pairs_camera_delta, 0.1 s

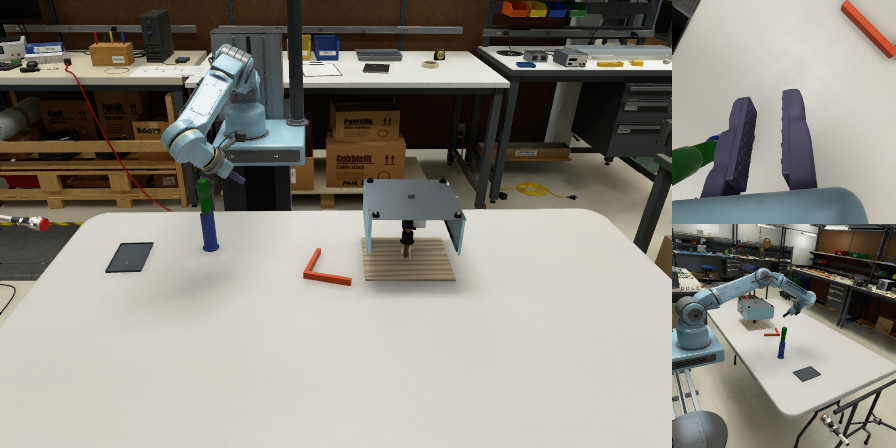R -253 -117 1337, 52 39 76, 67 36 -65, 20. Base. Camera 811, 1 -87 -49

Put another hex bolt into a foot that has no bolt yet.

position x=-49 y=-6 z=+13 rotation rx=-3.8 ry=-7.7 rz=+0.4
